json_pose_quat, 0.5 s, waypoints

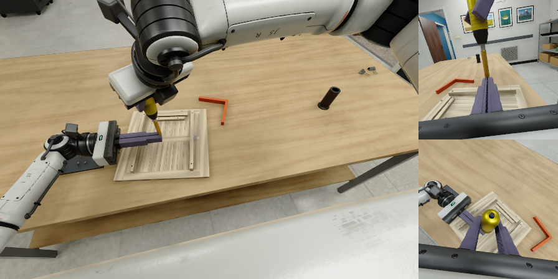R 481 67 250, 51 31 -80, 52 -85 0, 32. L 479 75 108, 0 -100 -10, -100 0 0, 1. Base. Head -12 55. Camera 141 -15 540, 56 -12 -82, -21 -98 0
{"right": {"position": [0.481, 0.067, 0.250], "rotation": [0.084, -0.914, -0.257, -0.302], "gripper": 0.032}, "left": {"position": [0.479, 0.075, 0.108], "rotation": [0.476, 0.523, -0.524, 0.475], "gripper": 0.001}, "base": [0.000, 0.000, 0.000], "head": [-0.209, 0.959]}

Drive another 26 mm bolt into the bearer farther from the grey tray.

{"right": {"position": [0.481, 0.067, 0.249], "rotation": [0.064, -0.929, -0.197, -0.307], "gripper": 0.000}, "left": {"position": [0.479, 0.075, 0.110], "rotation": [0.477, 0.522, -0.523, 0.477], "gripper": 0.000}}
